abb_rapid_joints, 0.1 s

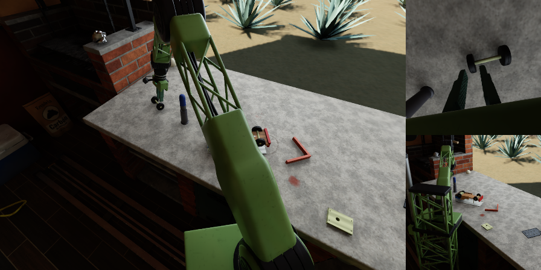R joints -17 52 81 15 49 -109, 936 320 69, -9 17 -98, 90 44 -1, 26. Torso joints 580. Base. Head -8 48. Camera 18 184 739, 66 -9 -74, -14 -99 0
MoveAbsJ [-17.2,52.0,81.4,14.5,49.3,-108.6], vmax, fine, tool0;
g_MoveTo 26.4;
Set_torso [580.0];
Set_base [0.0,0.0,0.0];
Set_head [-7.9,48.0];

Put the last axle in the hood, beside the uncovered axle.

MoveAbsJ [-17.2,52.0,82.0,14.7,48.6,-108.8], vmax, fine, tool0;
Set_head [-7.8,48.0];
